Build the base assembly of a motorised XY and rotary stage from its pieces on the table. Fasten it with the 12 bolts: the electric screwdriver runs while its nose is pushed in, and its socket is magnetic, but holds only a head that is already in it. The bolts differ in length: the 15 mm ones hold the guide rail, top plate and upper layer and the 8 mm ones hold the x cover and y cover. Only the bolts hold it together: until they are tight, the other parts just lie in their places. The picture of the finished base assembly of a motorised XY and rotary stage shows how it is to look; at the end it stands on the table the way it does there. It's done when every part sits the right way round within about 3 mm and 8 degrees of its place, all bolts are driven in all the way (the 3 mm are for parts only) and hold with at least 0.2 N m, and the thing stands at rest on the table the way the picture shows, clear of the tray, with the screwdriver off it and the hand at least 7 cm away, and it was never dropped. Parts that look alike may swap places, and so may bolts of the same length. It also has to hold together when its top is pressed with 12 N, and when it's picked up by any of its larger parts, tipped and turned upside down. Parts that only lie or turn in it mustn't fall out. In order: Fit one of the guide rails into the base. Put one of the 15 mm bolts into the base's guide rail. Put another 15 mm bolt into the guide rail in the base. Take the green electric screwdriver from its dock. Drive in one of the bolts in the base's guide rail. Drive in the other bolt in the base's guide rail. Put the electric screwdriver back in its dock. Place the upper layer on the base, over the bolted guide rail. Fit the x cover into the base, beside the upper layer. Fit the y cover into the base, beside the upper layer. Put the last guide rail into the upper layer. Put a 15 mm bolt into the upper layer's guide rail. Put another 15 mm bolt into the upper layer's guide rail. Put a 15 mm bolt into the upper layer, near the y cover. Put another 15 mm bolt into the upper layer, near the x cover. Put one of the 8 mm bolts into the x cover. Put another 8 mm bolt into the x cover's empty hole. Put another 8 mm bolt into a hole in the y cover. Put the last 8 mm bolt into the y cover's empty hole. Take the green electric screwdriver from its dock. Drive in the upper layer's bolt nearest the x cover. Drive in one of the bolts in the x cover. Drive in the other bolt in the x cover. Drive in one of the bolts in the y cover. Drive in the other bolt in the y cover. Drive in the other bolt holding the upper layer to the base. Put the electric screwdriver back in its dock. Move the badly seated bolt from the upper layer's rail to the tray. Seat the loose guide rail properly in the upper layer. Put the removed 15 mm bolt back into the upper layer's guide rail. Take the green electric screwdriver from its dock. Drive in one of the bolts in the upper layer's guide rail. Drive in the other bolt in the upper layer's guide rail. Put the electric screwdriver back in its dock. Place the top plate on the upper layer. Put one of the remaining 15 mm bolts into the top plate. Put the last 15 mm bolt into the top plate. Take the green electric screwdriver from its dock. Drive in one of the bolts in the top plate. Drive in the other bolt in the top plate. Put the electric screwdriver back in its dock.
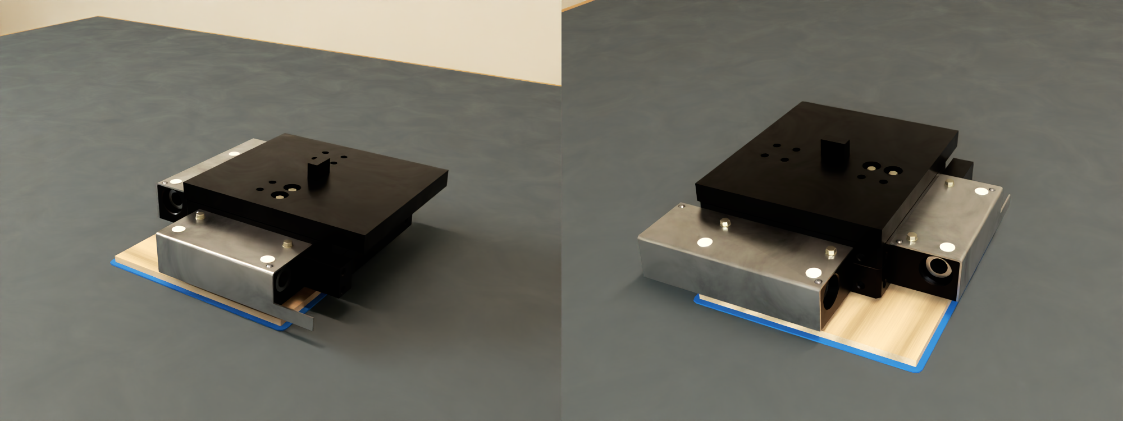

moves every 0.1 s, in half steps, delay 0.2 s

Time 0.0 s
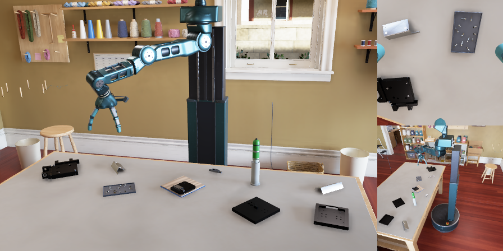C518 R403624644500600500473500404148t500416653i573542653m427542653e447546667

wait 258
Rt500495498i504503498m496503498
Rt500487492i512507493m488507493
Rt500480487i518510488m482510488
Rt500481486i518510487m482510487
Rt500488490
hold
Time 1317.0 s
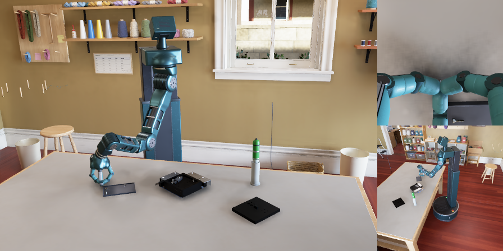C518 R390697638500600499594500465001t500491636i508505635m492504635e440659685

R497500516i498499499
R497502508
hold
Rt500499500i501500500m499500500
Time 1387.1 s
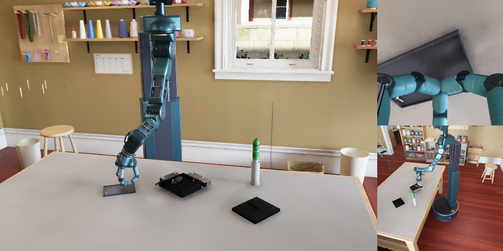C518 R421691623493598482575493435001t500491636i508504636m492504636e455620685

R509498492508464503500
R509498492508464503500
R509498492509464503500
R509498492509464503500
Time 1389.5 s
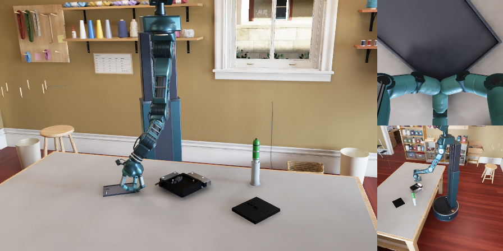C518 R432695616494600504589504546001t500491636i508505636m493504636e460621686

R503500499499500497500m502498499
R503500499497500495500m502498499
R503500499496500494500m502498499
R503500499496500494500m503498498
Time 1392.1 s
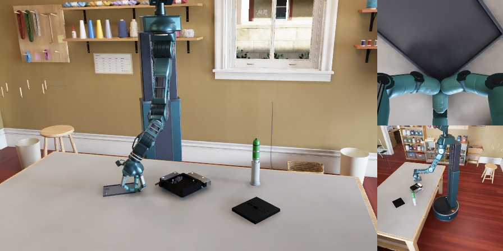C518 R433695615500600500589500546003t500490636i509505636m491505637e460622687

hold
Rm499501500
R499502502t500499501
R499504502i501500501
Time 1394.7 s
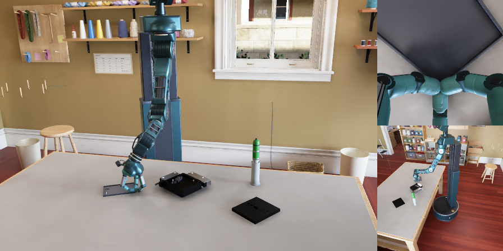C518 R433695615500600500589500546001t500492636i508504636m493504636e460622687

R497494501i496498498
R497488501t500503498
R497486503
R497488503
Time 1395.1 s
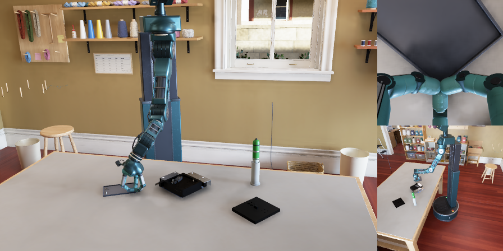C518 R433695616500600500589500546001t500492636i508504636m493504636e460622687

R497492503
hold
hold
hold
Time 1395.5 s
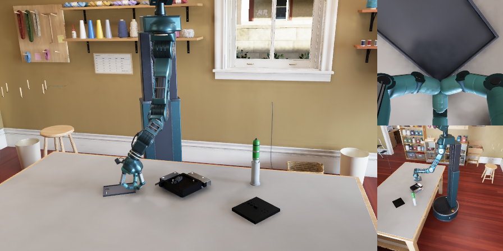C518 R432692616500600500589500546000t500492636i508504636m493504636e460622688

Ri496497497
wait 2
R500496500
R502480501500498500500
R509464503500494500500t500502499i497498498m503498498
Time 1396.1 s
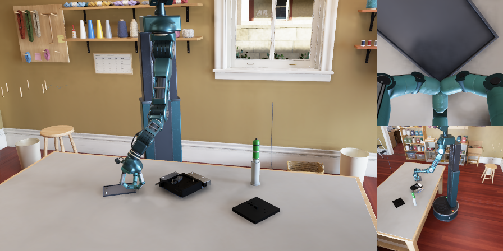C518 R432692616500600500589500546000t500492636i508504636m493504636e460622688

R527458507500484500500
R546462513500472500500i498498498m502499499
R558474517500464500500t500501499
R561482518500462500500
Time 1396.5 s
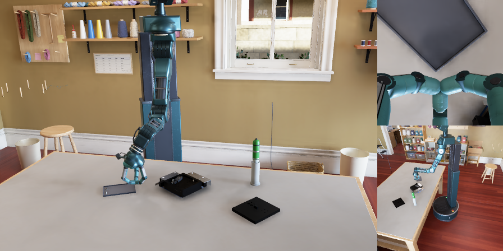C518 R436685617500600500585500552000t500492636i508504636m493504636e461624691

R562486517500462500500i498499499
R564486517501462498500
R564486517501462498500m501499499
R563486519500462500500
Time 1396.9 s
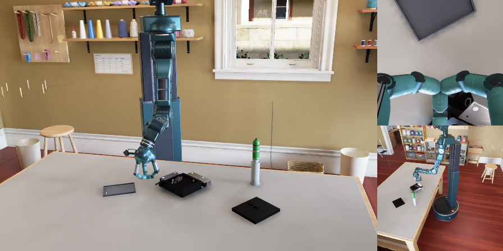C518 R449681621499600500568501573001t500491636i508504636m493504636e465627699

R561486518500462500500
R561488518501462498500
R554496514501468498500
R545504511501472498500
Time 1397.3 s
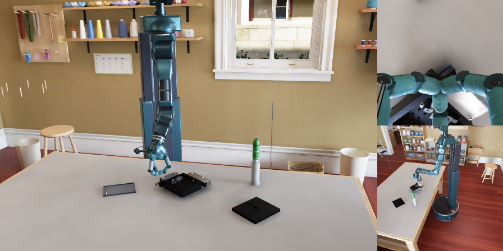C518 R462678624499600500546501589001t500491636i508504636m493504636e467629705

R527520507501482498500
R511530504500492500500
R504524501
hold
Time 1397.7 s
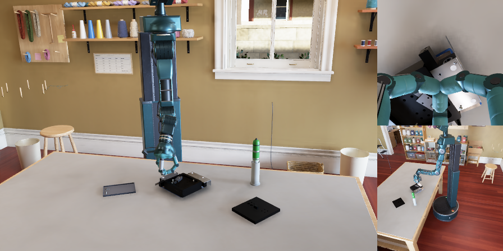C518 R469680626500600500530500595001t500491636i508504636m493504636e468630708

hold
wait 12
R498502499
R498506499
R498508499
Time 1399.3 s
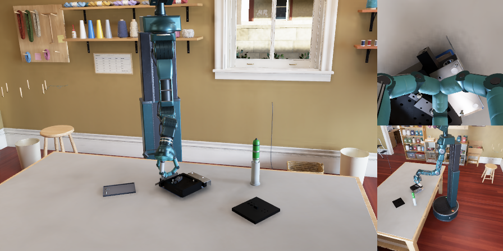C518 R470683626500600500530500595001t500491636i508504636m493504636e468630709

R501506498
R500504500
R500502500
hold
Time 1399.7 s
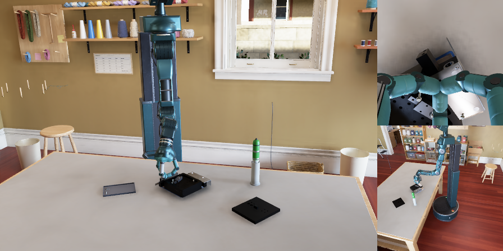C518 R469684626500600500530500595001t500491636i508504636m493504636e468630709

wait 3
R500504500
R500508500m501499500
hold
hold
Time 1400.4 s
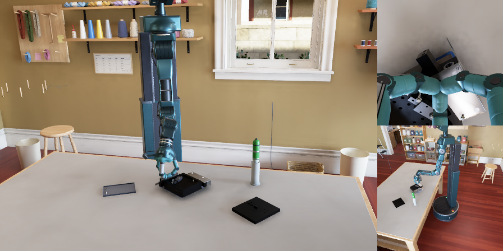C518 R469684626500600500530500595001t500491636i508504636m493504636e468630709

Rm502499499
Rt500501500
hold
R500502500
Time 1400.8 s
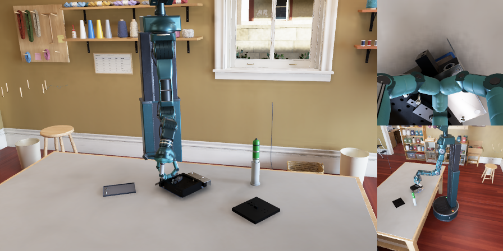C518 R469685626500600500530500595000t500492636i507504636m493504637e468630709

hold
R500504500
hold
Rt500501500
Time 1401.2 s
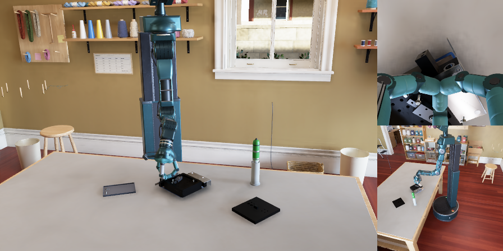C518 R469685626500600500530500595000t500492636i507504636m493504637e468630709

hold
hold
hold
hold
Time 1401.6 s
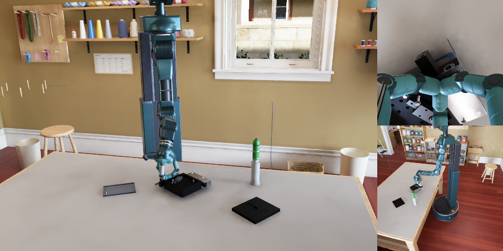C518 R469686626500600500530500595000t500493636i507504636m494504636e468630709

hold
Rm502499499
hold
hold
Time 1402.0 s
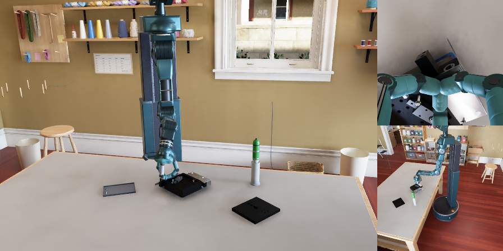C518 R469686626500600500530500595000t500493636i506504636m494504636e468630709

Rm501499499
Rm500500499
Rt500499500i501500500m499500500
Rt500498500i502501500m498501500
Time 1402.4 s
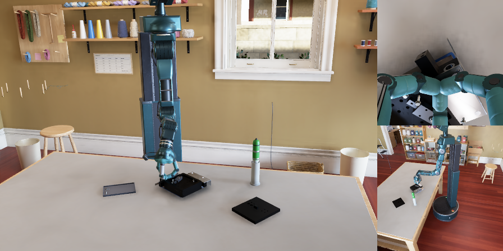C518 R469686626500600500530500595000t500493636i506504636m494504636e468630709

Rt500497500m498501500
Ri502501500m497502500
Rt500498500m498501500
Ri501501500
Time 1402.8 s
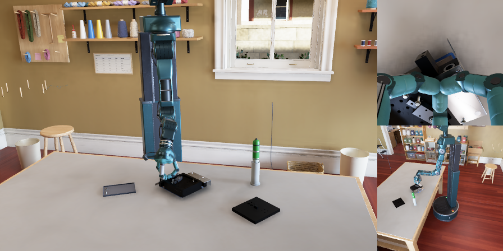C518 R469686626500600500530500595001t500491636i508504636m492504636e468630709

hold
hold
hold
hold
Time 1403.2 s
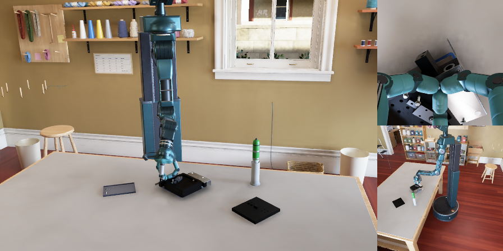C518 R469686626500600500530500595005t500489636i509505636m490505636e468630709

R502500501
hold
R499500502
hold
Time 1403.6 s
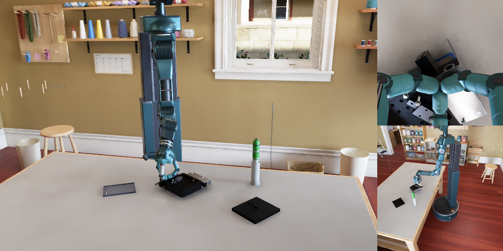C518 R469686626500600500530500595005t500489636i509505636m490505636e468630709

R498500499t500498500i502501500m498501500
R501500498
hold
hold
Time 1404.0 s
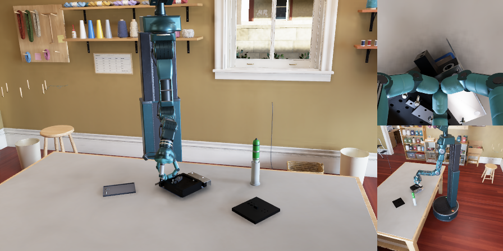C518 R469686626500600500530500595006t500488636i510506636m490506636e468630709

Rt500499500i501501500m499501500
R500496500
R500492500t500497500i502501500m498501500
R500488500m498501500
R500488500t500496500i504502500m497502500
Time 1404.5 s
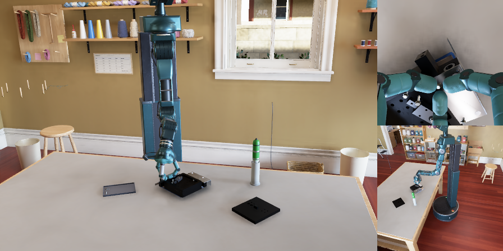C518 R469686626500600500530500595010t500486636i512507636m488507636e468630709

R500488500m497502500
R500490500
R500492500
hold
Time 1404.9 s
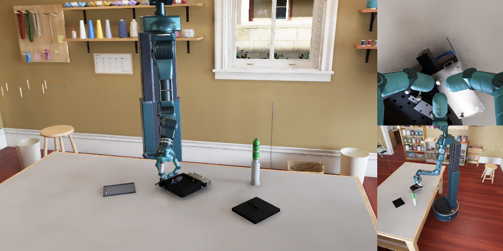C518 R469683626500600500530500595018t500482636i515509636m485508636e468630709

hold
hold
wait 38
R500490500
R500472500
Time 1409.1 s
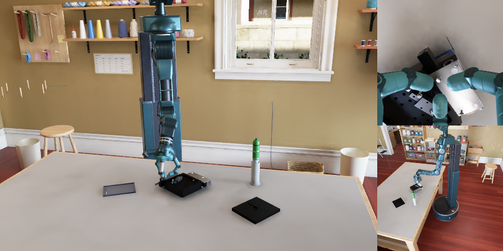C518 R469682626500600500530500595020t500482636i516509636m484509636e468630709

R500460500
R500462500
R500474500
R500488500
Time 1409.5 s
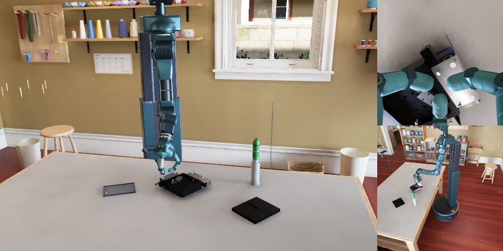C518 R469677626500600500530501595020t500482636i516509636m484509636e468630709

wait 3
Rt500499501i500500501
Rt500492507i507504507m493504507
Rt500473516i524514517m476514517
Rt500453517i541523517m459523517
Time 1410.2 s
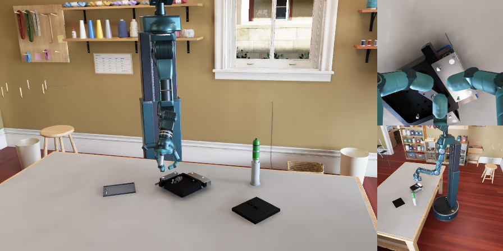C518 R469674626500600500530500595020t500482636i516509636m484509636e469630708

Rt500448508i547527508m453527508
Ri532518500m468518500
Rt500480497i519511497m481511497
hold
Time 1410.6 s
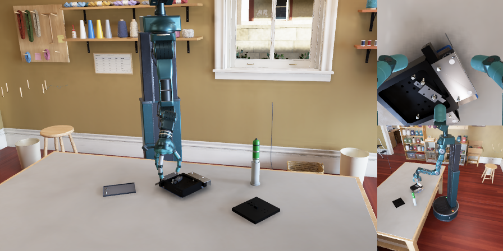C518 R469674626500600500530500595109t500436655i554531655m446531656e469630708

hold
Rt500498500
Rt500499500
Rt500501500
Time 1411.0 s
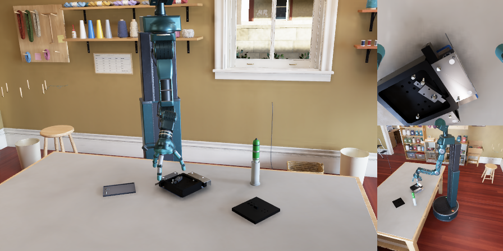C518 R469674626500600500530500595148t500416652i573542652m427542653e469630708

Rt500501500
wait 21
Rt500501500i499500500m501500500
R511494499500498500500t500505500i496497500m505497500
R529488501500494500500t500505500
R554478501500488500500t500505500i496498500m504498500
